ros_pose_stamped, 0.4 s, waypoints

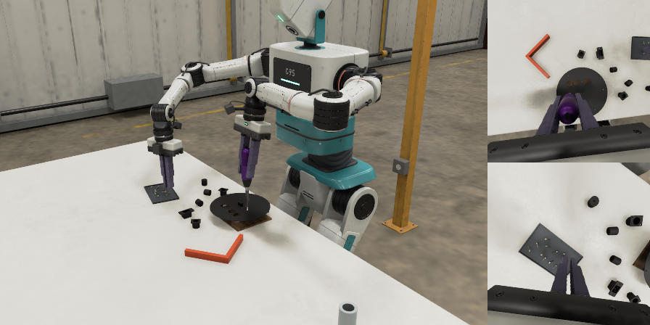R 517 -213 50, 1 7 -100, -38 92 6, 7. L 384 97 177, 18 1 -98, 5 -100 0, 33. Base. Camera 1081 1237 751, -48 -79 -38, -85 52 -2
right_pose: {position: {x: 0.5174, y: -0.2133, z: 0.0502}, orientation: {x: -0.191, y: 0.981, z: 0.033, w: 0.010}}
right_gripper: {position: 0.0073}
left_pose: {position: {x: 0.3835, y: 0.0972, z: 0.1769}, orientation: {x: -0.996, y: -0.024, z: -0.089, w: 0.002}}
left_gripper: {position: 0.0332}
base: {forward: 0.0000, left: 0.0000, turn_left: 0.000}

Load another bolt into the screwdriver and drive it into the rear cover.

right_pose: {position: {x: 0.5275, y: -0.2186, z: 0.0303}, orientation: {x: -0.238, y: 0.971, z: 0.003, w: -0.002}}
right_gripper: {position: 0.0087}
left_pose: {position: {x: 0.3835, y: 0.0972, z: 0.1781}, orientation: {x: -0.996, y: -0.025, z: -0.088, w: 0.001}}
left_gripper: {position: 0.0231}
